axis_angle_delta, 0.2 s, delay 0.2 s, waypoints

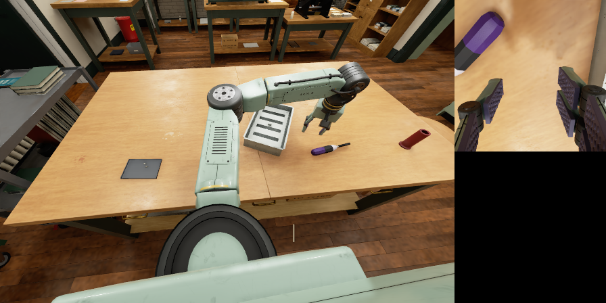R 636 -443 863, 17 -12 -98, 58 82 0, 57. Base. Head -8 54. Camera 228 -10 1333, 58 -8 -81, -14 -99 0

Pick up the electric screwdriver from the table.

position: -2.0 -3.1 0.1; rotation: -0.09 -0.08 -0.99 18.6
base: 0.0 0.0 0.0
head: 0.2 -0.1
